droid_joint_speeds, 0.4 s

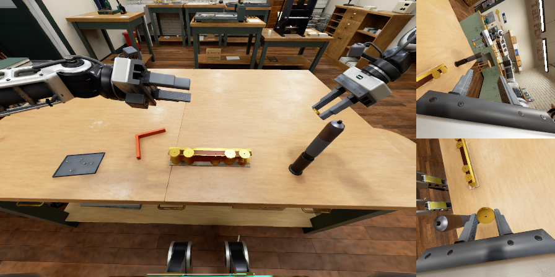R joints 108 67 -109 78 -51 84 -75, 467 -348 212, 1 53 -85, 99 -10 -6, 38. L joints 93 61 -96 114 -7 37 -32, 399 50 316, -1 -99 -13, -58 -10 81, 56. Torso joints 361. Base. Head 0 48. Camera 119 0 473, 67 0 -74, 0 -100 0

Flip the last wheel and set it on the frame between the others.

[-0.12, -0.06, 0.29, 0.26, 0.42, -0.23, -0.07, 1.00, -0.21, -0.09, 0.16, 0.00, 0.29, -0.09, -0.10, 0.49, 0.000, 0.000, 0.000, 0.000, 0.00, 0.00]
